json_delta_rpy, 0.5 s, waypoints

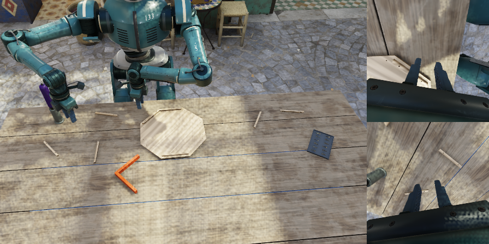R 439 -297 182, 0 0 -100, 70 72 0, 30. L 261 -19 62, 0 0 -100, -97 25 0, 30. Base. Camera 1293 101 1064, -66 6 -75, 9 100 0

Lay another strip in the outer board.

{"right": {"position": {"x": 0.2, "y": 0.3, "z": 0.0}, "rotation": {"roll": 0.1, "pitch": 0.0, "yaw": 0.0}}, "left": {"position": {"x": 0.3, "y": 0.4, "z": -0.1}}, "base": {"forward": 0.4, "left": -80.9, "turn_left": 0.0}}
